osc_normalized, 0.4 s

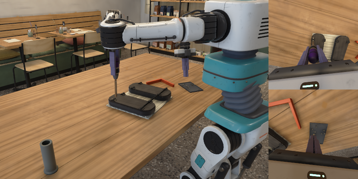R 456 -141 79, -26 9 -96, -31 -95 0, 2. L 441 380 205, 1 0 -100, 60 -80 0, 32. Base. Camera -483 880 565, 76 -51 -40, -55 -83 0

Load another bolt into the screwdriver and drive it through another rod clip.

[0.050, 0.367, 0.193, -0.072, -0.371, 0.340, 1.00, 0.000, 0.000, 0.000, 0.000, 0.000, 0.000, 1.00, 0.000, 0.000, 0.000]
